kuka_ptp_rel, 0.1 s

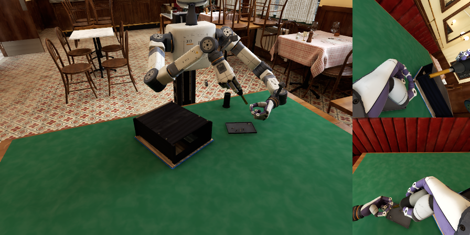R joints 70 18 -47 95 50 -92 86, 615 7 1030, -3 58 -81, 94 -25 -22, 26, tips 16 22 124, 25 62 125, 6 64 125, -10 43 56, -22 42 51. L joints 41 38 -46 73 133 -50 15, 606 105 875, -30 -95 -3, -93 29 24, 0, tips 18 -39 106, 19 -52 107, 6 -44 64, -10 -42 57, -22 -41 52. Torso joints 621. Base. Camera 1361 -492 1441, -80 22 -55, 29 96 -4

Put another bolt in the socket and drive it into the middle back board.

R: GRIP(11.2)
L: PTP_REL {A1 -0.28, A2 -0.58, A3 0.45, A4 -0.36, A5 1.55, A6 -0.49, A7 -0.05}
L: GRIP(0.6)
